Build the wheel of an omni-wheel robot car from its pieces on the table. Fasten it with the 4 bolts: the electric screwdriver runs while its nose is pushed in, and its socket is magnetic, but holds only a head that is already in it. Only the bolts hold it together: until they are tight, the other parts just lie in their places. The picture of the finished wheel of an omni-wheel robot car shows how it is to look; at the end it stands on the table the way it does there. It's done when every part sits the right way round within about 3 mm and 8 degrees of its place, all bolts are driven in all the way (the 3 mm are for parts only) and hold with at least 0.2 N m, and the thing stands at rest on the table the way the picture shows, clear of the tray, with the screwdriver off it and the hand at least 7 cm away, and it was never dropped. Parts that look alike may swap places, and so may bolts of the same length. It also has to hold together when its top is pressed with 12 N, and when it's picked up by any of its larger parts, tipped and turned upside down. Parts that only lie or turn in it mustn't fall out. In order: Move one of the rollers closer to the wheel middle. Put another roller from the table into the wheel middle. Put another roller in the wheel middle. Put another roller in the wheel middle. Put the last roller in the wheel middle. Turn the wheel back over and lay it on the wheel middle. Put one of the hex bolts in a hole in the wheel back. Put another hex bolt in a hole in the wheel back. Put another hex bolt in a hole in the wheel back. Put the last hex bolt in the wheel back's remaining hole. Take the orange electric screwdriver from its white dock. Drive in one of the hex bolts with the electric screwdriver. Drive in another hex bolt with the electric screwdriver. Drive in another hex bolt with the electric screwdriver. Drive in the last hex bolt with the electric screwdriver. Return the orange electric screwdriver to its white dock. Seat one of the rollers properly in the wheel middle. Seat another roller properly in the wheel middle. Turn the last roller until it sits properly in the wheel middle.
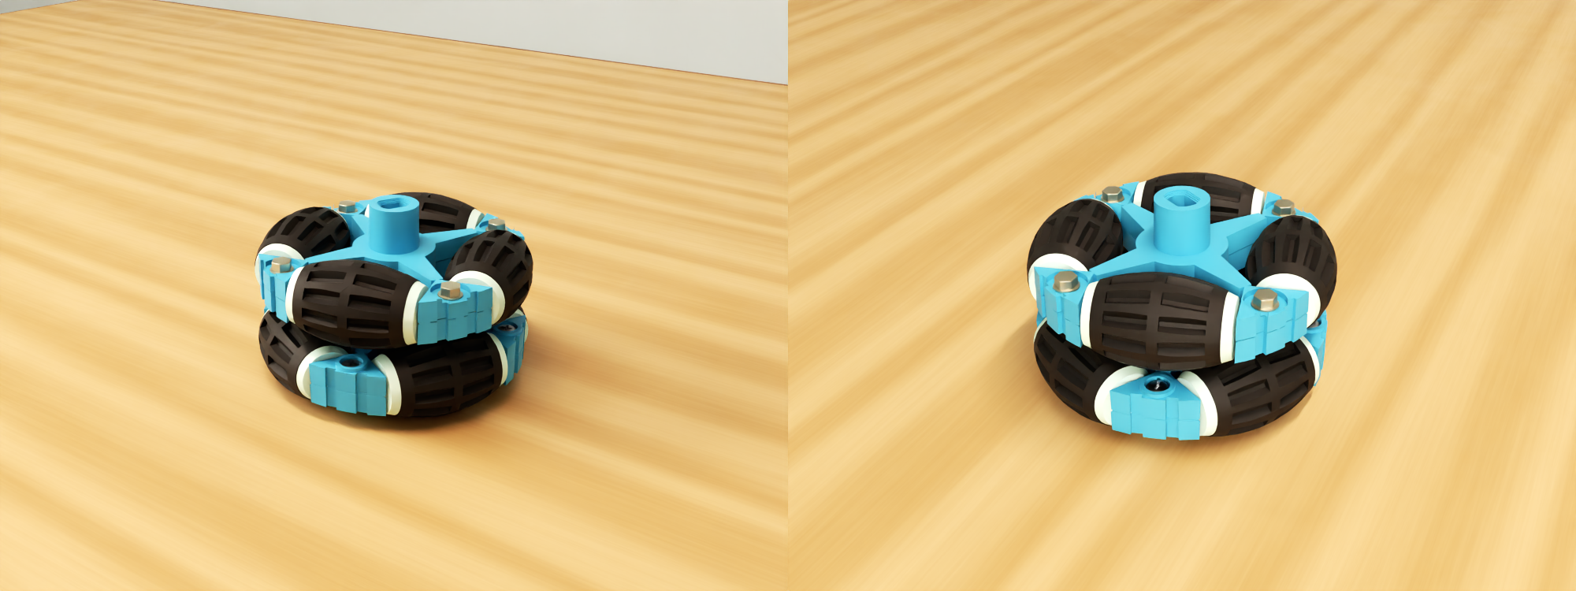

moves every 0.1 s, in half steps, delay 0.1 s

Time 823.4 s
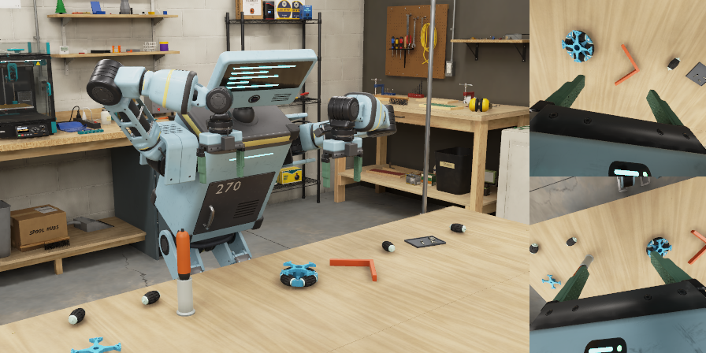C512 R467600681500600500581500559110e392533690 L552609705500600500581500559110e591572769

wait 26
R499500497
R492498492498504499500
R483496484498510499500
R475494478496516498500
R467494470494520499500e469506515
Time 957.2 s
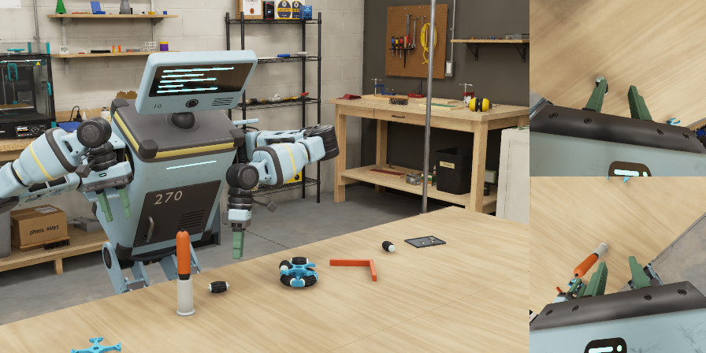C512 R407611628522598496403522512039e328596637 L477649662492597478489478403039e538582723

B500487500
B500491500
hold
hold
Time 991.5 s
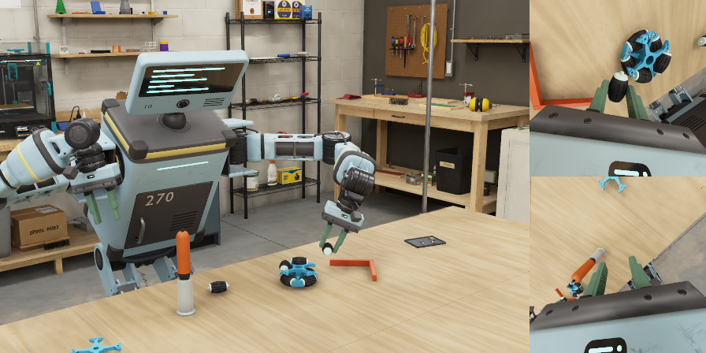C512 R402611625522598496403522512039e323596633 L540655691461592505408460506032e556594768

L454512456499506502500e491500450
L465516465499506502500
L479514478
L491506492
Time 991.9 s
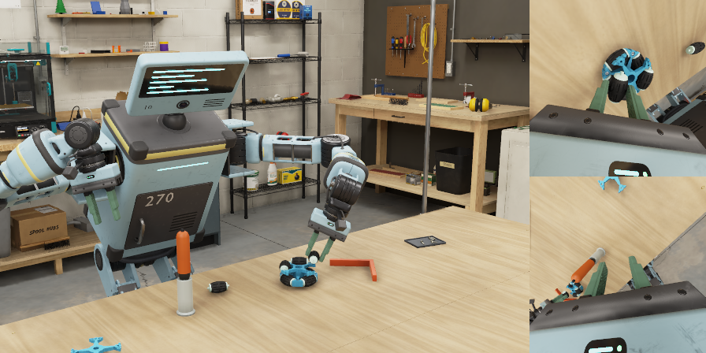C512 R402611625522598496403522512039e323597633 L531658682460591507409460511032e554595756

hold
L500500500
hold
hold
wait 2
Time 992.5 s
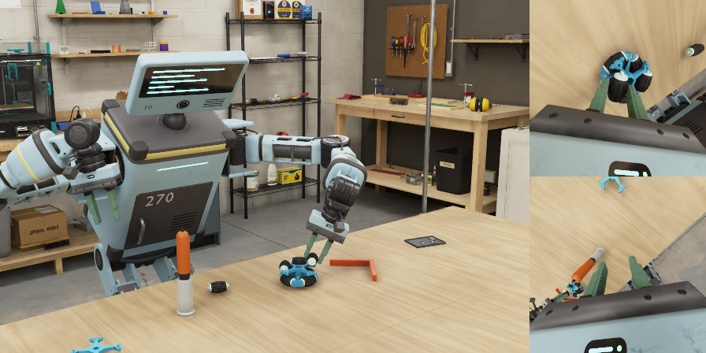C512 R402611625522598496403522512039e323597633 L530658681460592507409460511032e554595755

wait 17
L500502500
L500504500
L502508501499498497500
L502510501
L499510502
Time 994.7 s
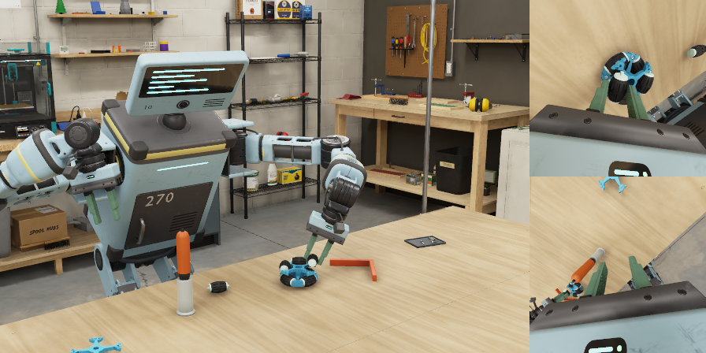C512 R402611625522598496403522512039e323597633 L530660682461592506409461510032e554595755

L500510500
L501508498
L500508500
L500508500
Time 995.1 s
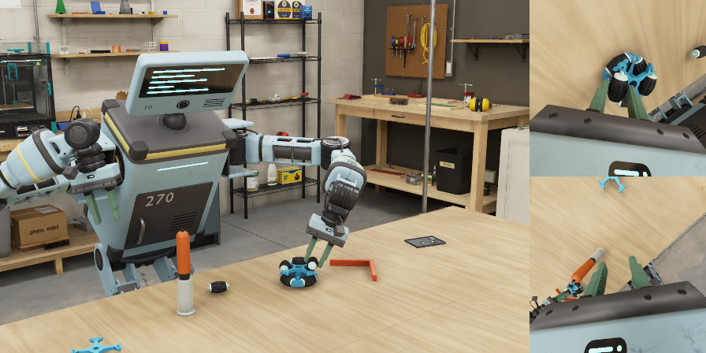C512 R402611625522598496403522512039e323597633 L530662681461592506409461510032e554596755

L500508500
L500506500
L500506500
L500506500
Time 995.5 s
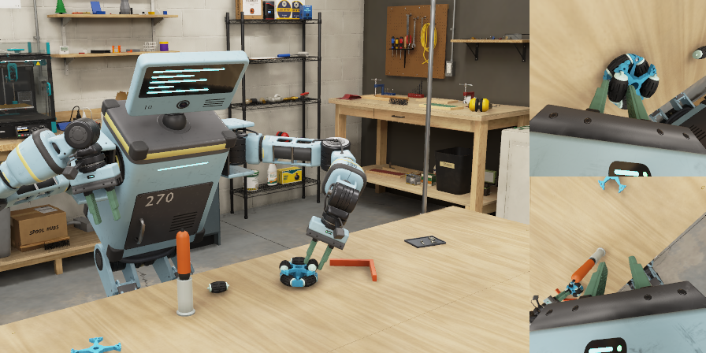C512 R402611625522598496403522512039e323597633 L530663681461592506409461510032e554597755

L500506500
L500504500
L499504502
hold
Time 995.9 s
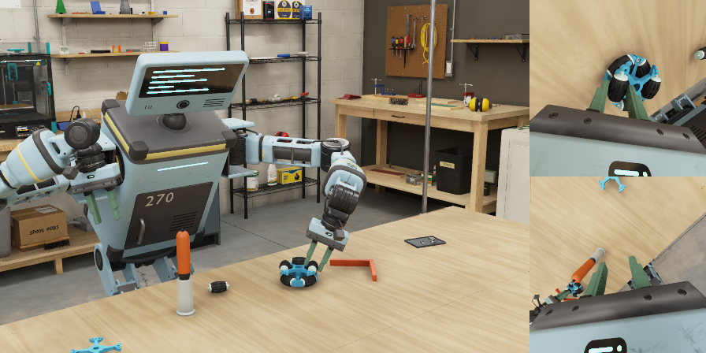C512 R402611625522598496403522512039e323597633 L530665681461592506409461510032e554598755

L500502500
L500502500
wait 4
L498502499500500500515
L498502499500500500507
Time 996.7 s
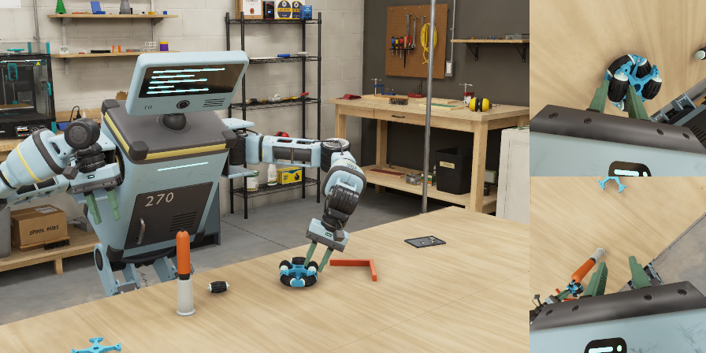C512 R402611625522598496403522512039e323597633 L530665682461592506409461510032e554598755

hold
hold
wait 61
L506486501
L513468499500500500505
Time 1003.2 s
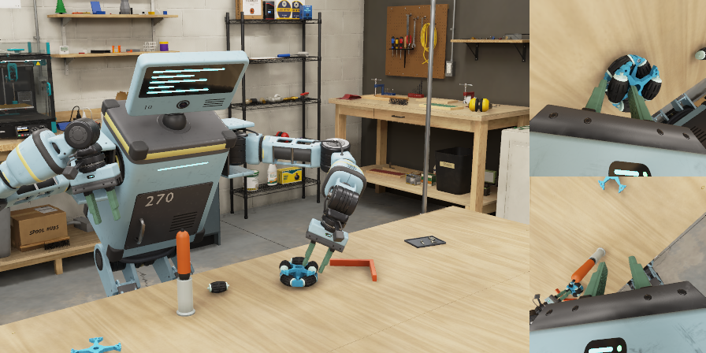C512 R402611625522598496403522512039e323597633 L530665682461592506409461510039e554598755

L512450497504498502500
L505438498510494502500
L477440498517492501500
L438454501523490502500
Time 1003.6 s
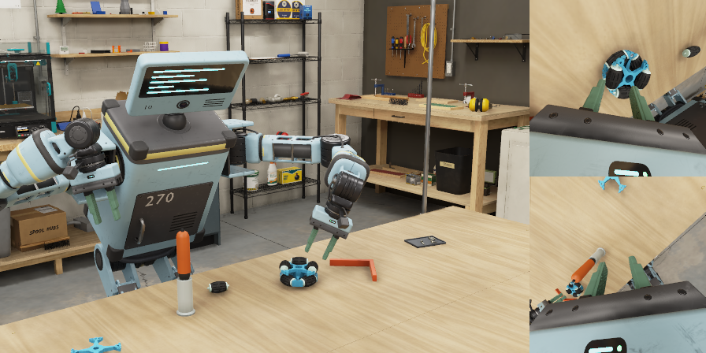C512 R402611625522598496403522512039e323597633 L532653681460591509409460505044e554594754

L411470504529486504500e485480459
L403486507531484503505
L402496509532486501500
L400500509535486500503
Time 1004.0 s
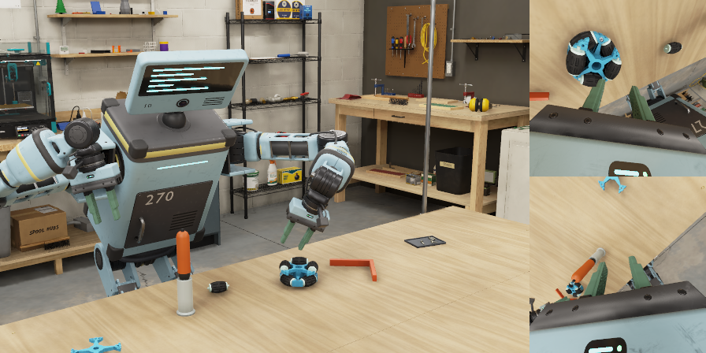C512 R402611625522598496403522512039e322596633 L512648682457587525410459487049e551590746

L400498509538484499500
L402498509538484497500e466498439
L403498507537486496500
L402498505537486496503
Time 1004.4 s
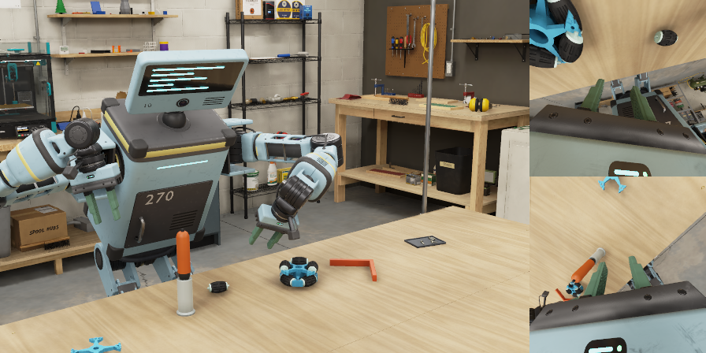C512 R402611625522598496403522512039e322596633 L490648684454578544412467466047e544590733

L403508507537488495500
L405518508536490494500
L414534506532490492500
L423548506530492491503
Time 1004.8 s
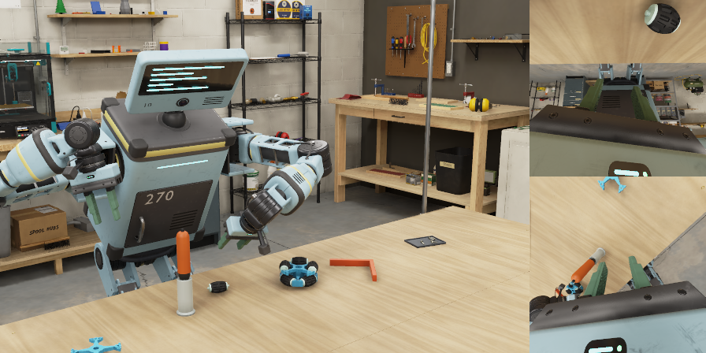C512 R402611625522598496403522512039e322595634 L469650686453565560414483451050e534593719

L437554505525494493500e449538456
L455554504519494495500
L468550503515496496500
L478540501511498496500
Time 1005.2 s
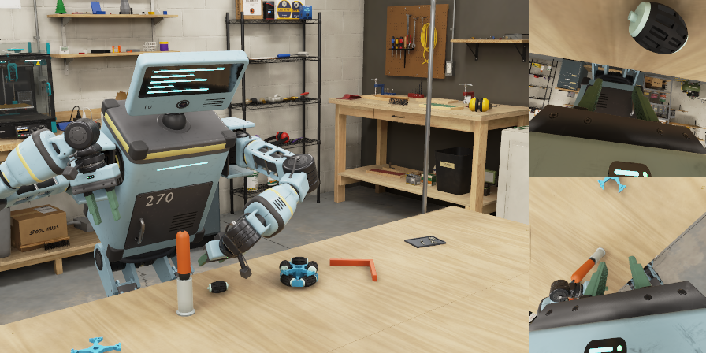C512 R402611625522598496403522512039e323596633 L457662687453556569416497445053e523602709

L487526501
hold
hold
hold
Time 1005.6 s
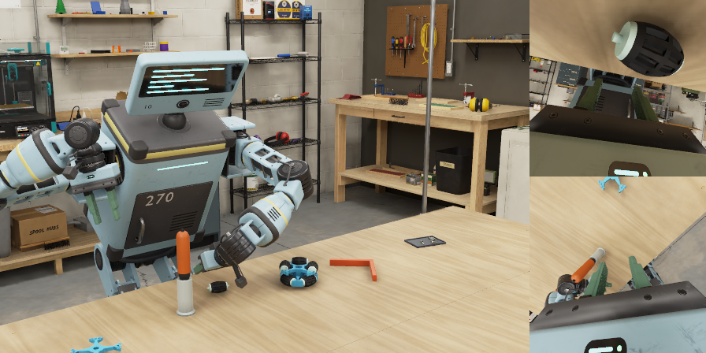C512 R402611625522598496403522512039e323596633 L454667687454554570416500445053e519607707

hold
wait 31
L500496500
L503478499493506501500
L504460495486512502500
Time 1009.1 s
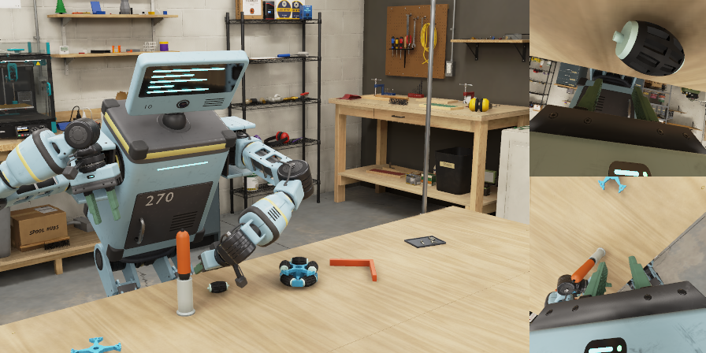C512 R402611625522598496403522512039e323596633 L454666687454554570416500445053e519606707

L505444493479516504500
L508434492473522506500
L510422491469528506500
L511416490464536506500
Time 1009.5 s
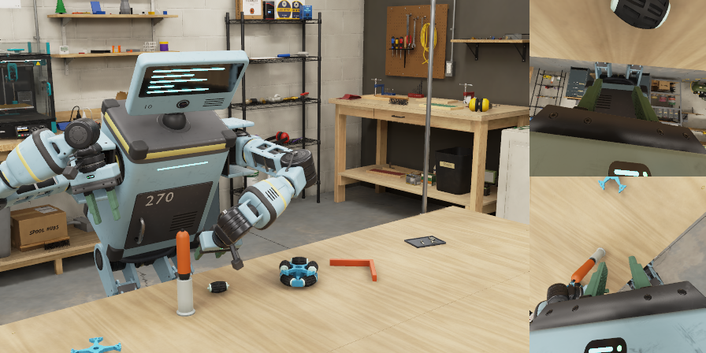C512 R402611625522598496403522512039e323596633 L455655686461564566410490457053e522597708

L512410488460542506500
L513410486461546505500e497424507
L513412486462550503500
L512416488465552500500
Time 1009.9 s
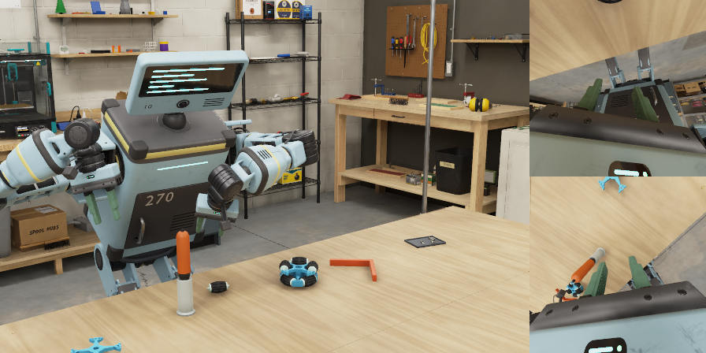C512 R402611625522598496403522512039e322596633 L458635683476580555403478491053e522581709

L512418488468552499500
L515416485469556497500
L520420480473556492500e478426516
L525428472476556490500e474424519
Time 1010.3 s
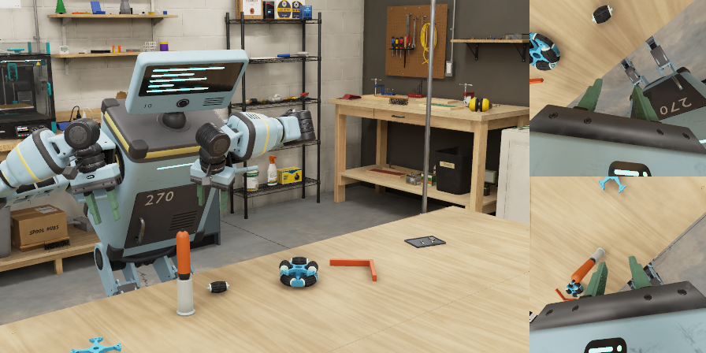C512 R402611625522598496403522512039e322596633 L461616680496593537409482536053e520568712

L535442461477558488500
L543464451478558486500
L544508449481558483500
L541546452485558480500
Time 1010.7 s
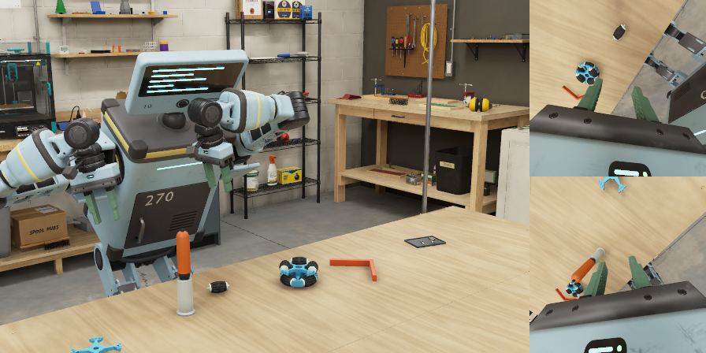C512 R402611625522598496403522512039e322596633 L468603671517597516433500574053e516556714

L531568464486558476500
L522574475487556475500e502518495
L514578482491556472500
L511580485492556468500
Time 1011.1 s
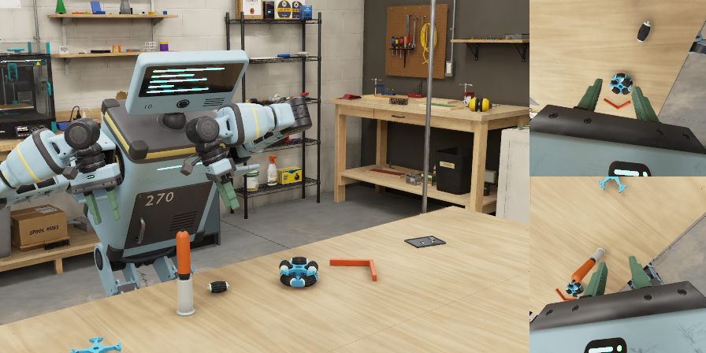C512 R402611625522598496403522512039e323597633 L475616663536593494472517595053e517561713

L511584485496554465500
L513586486496550463500
L511588485497548462500
L510590487500546461500
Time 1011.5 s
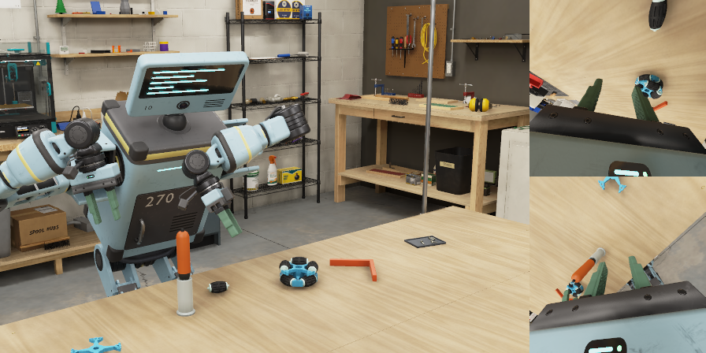C512 R402611625522598496403522512039e323597633 L477635660552581473518521596053e515566709

L510588487502540461500
L510584487503534464500e463548466
Re497494503 L507572488502526470500
L505564493500520476500
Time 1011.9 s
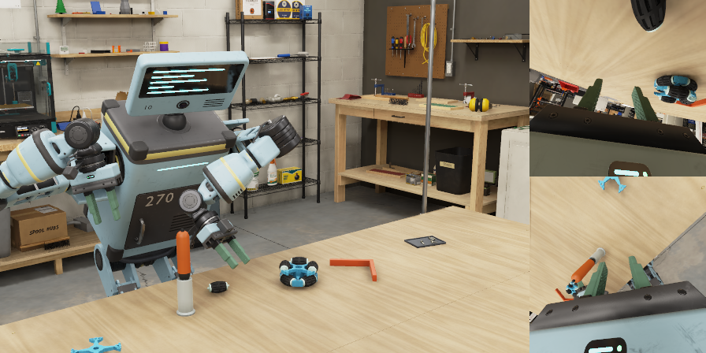C512 R402611625522598496403522512039e323596633 L480655657563564455551509585053e507575701

L504552495502514481500
L502532495501510487500e487528490
Re500500500 L501516498
Le502506501
